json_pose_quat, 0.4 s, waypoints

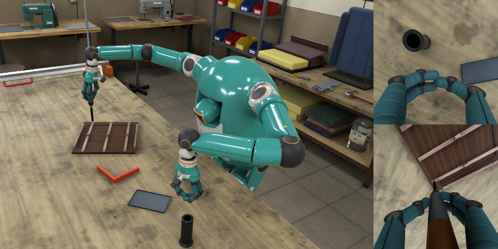R 465 -586 165, 9 -4 -99, 80 60 5, 19, tips 0 -19 143, 12 15 145, -12 20 146. L 434 295 124, 0 0 -100, 45 -89 0, 0, tips 0 5 129, 12 -3 130, -12 -4 130. Base. Camera 951 1044 890, -49 -73 -47, -84 54 5
{"right": {"position": [0.465, -0.586, 0.165], "rotation": [0.050, 0.448, 0.892, 0.004], "gripper": 0.019, "thumb": [0.000, -0.019, 0.143], "index": [0.012, 0.015, 0.145], "middle": [-0.012, 0.020, 0.146]}, "left": {"position": [0.434, 0.295, 0.124], "rotation": [0.001, -0.973, -0.233, 0.001], "gripper": 0.000, "thumb": [0.000, 0.005, 0.129], "index": [0.012, -0.003, 0.130], "middle": [-0.012, -0.004, 0.130]}, "base": [0.000, 0.000, 0.000]}

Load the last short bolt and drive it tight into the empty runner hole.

{"right": {"position": [0.464, -0.588, 0.163], "gripper": 0.004, "thumb": [0.000, 0.009, 0.129], "index": [0.012, -0.004, 0.136], "middle": [-0.012, -0.004, 0.136]}, "left": {"position": [0.435, 0.295, 0.124], "rotation": [-0.003, -0.973, -0.231, -0.001], "thumb": [0.000, 0.004, 0.128], "index": [0.012, -0.002, 0.130], "middle": [-0.012, -0.003, 0.130]}}
